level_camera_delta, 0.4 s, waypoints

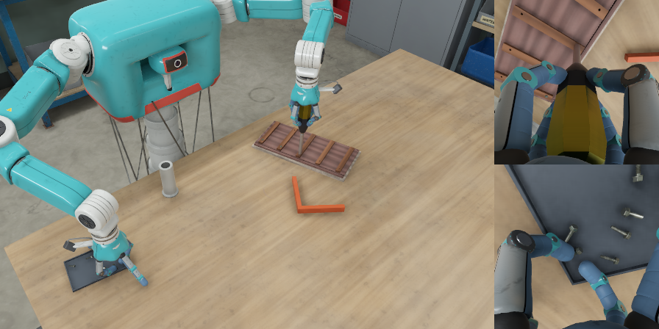R -324 901 600, 0 100 0, 56 0 83, 12, tips 0 -13 111, 96 0 108, 0 13 111, -93 0 111. L 166 751 1007, 1 100 -1, 71 -1 -70, 26, tips 0 21 120, 21 0 121, 0 -19 120, -19 0 120. Base. Camera 903, 0 68 73, 100 0 0

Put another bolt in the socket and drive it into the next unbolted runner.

R502502503500500500493t500505500i500500500m500495500r497500497 L499507501500500500485t501475485i461505470m506532476r533506476
